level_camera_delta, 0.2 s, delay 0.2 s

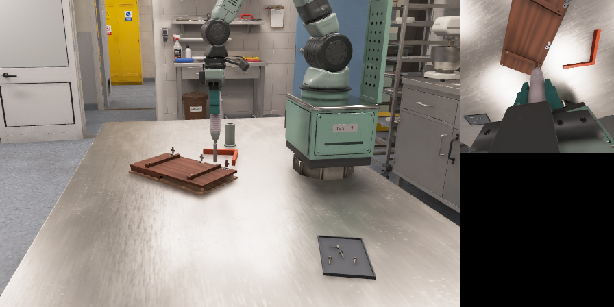R -43 227 1212, 0 100 0, 8 0 100, 32. Camera 443, 0 29 96, 100 0 0

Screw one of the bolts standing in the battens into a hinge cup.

R505502500500500500469
